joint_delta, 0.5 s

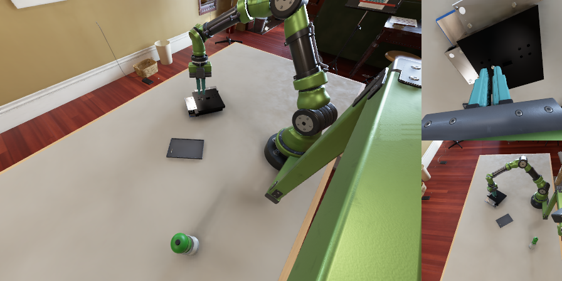R joints 19 38 25 85 -30 79 -152, 457 8 103, -11 12 -99, -71 -71 -1, 10. Camera 28 444 537, 38 -45 -81, -76 -65 0

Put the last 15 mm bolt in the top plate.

R342411462634422352787514
